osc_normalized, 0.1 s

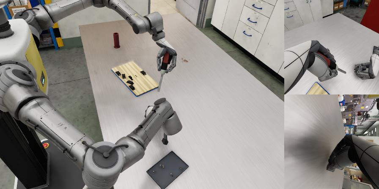R 615 -203 13, 53 53 -67, -70 71 0, 0, tips 19 46 122, 19 57 123, 7 48 69, -11 46 62. L 684 -77 194, -38 -38 -84, -90 34 25, 20, tips 15 -30 134, 25 -66 135, 7 -66 135, -11 -47 60. Base. Camera 327 -848 794, 22 70 -67, 95 -30 0

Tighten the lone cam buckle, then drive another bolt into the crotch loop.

[0.000, 0.000, 0.000, 0.000, 0.000, 0.000, 1.00, 0.000, 0.000, 0.000, 0.000, 0.000, 0.000, 0.000, 0.000, 0.000, 0.000, 0.000, 0.000, 0.006, -0.053, -0.048, -0.005, 0.015, 0.010, 0.91, 0.000, 0.000, 0.000, 0.000, 0.000, 0.000, 0.000, 0.000, 0.000, 0.000, 0.000, 0.000, 0.000, 0.000, 0.000]
